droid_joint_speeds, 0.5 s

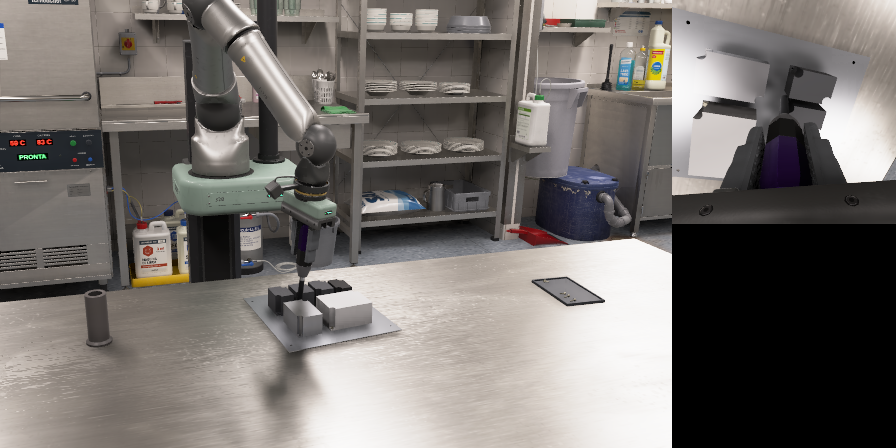R joints 17 46 37 107 -38 49 -72, 504 82 144, -12 -8 -99, -90 -41 14, 33. Torso joints 584. Base. Camera 1755 -285 595, -90 31 -29, 32 95 2

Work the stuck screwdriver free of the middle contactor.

[-0.03, 0.07, -0.01, -0.08, 0.00, 0.07, -0.03, 0.79, -0.001, 0.000, 0.000, 0.000]
